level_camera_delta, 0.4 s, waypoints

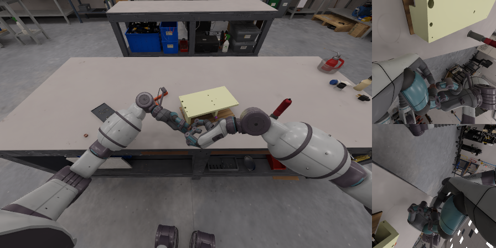R 13 450 304, -68 33 65, -58 29 -76, 3, tips 24 41 133, 27 74 135, 8 55 82. L 18 451 299, 65 -32 -68, -44 -90 0, 4, tips 24 -41 133, 27 -74 135, 9 -56 78. Base. Head 8 54. Camera 599, 0 81 59, 100 0 0

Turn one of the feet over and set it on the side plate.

R499500500500500500497t500504499i500497499m500500500 L501500500500500500501t500501500i500499500m500500500 B500500500 E499500
